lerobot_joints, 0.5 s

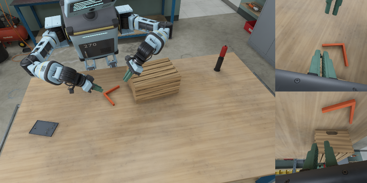R joints 116 30 -77 79 113 -73 121, 584 -54 201, -8 63 -77, -97 -24 -10, 16. L joints 124 40 -85 89 116 -66 -40, 578 104 226, 6 -63 -78, -100 -9 0, 6. Torso joints 360. Base. Camera 1342 -27 931, -66 17 -73, 30 95 -4
{"right_j1.pos": 115.7, "right_j2.pos": 29.8, "right_j3.pos": -76.7, "right_j4.pos": 79.1, "right_j5.pos": 113.5, "right_j6.pos": -73.5, "right_j7.pos": 120.5, "right_grip.pos": 14, "left_j1.pos": 123.6, "left_j2.pos": 40.3, "left_j3.pos": -84.9, "left_j4.pos": 89.0, "left_j5.pos": 116.5, "left_j6.pos": -66.0, "left_j7.pos": -39.6, "left_grip.pos": 6, "t1.pos": 359.5, "forward.pos": 0.0, "left.pos": 0.0, "turn_left.pos": 0.0}

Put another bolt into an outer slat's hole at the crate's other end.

{"right_j1.pos": 115.8, "right_j2.pos": 37.8, "right_j3.pos": -77.9, "right_j4.pos": 81.0, "right_j5.pos": 104.4, "right_j6.pos": -81.6, "right_j7.pos": 91.7, "right_grip.pos": 9, "left_j1.pos": 128.9, "left_j2.pos": 49.0, "left_j3.pos": -87.7, "left_j4.pos": 85.2, "left_j5.pos": 114.9, "left_j6.pos": -80.4, "left_j7.pos": -48.5, "left_grip.pos": 0, "t1.pos": 353.7, "forward.pos": 0.0, "left.pos": -0.1, "turn_left.pos": 0.0}
